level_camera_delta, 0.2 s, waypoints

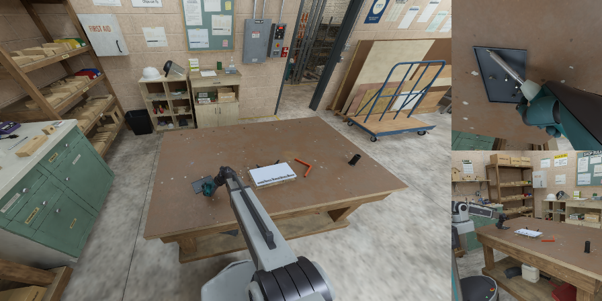R -164 816 549, -99 16 6, 14 96 -26, 0, tips 36 65 102, 19 31 73, 5 28 74, -8 26 68, -20 27 68. Base. Camera 872, 0 67 74, 100 0 0

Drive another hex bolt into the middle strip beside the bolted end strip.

R505506496506492500500t498502499i502499493m500501501r500500493l502500483 B500500500
